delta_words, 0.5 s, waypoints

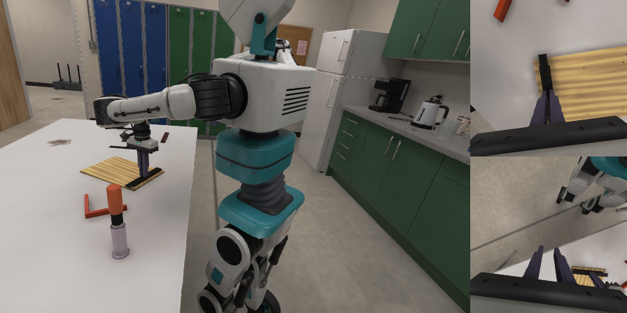R -61 325 1138, -1 100 0, -42 0 -91, 27. L -353 542 965, 0 100 -1, -93 0 38, 7. Base. Camera 578, 4 40 92, 99 -11 0

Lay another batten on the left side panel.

R right 0 L up 3 open 15 B500500500
